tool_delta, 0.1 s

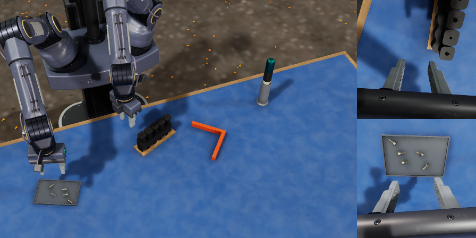R -397 1365 905, -1 100 1, -100 -1 -7, 56. L -162 1339 1101, 1 100 0, 70 0 -71, 38. Base. Camera 1469, 1 77 64, 100 -1 0

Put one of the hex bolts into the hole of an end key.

R501504506500500470465 L500500500500500500500 B500500500
